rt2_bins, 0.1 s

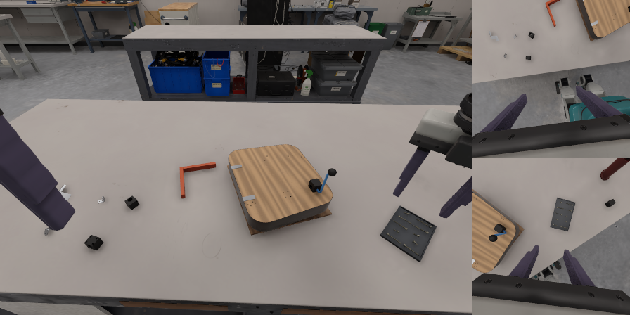R 418 -348 222, 1 -8 -100, -67 -74 5, 64. L 271 256 365, 0 0 -100, 0 -100 0, 128. Base. Camera 154 3 546, 76 2 -66, 3 -100 0

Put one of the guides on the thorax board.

0 127 111 121 127 127 119 127 128 128 128 128 128 128 0 128 128 128
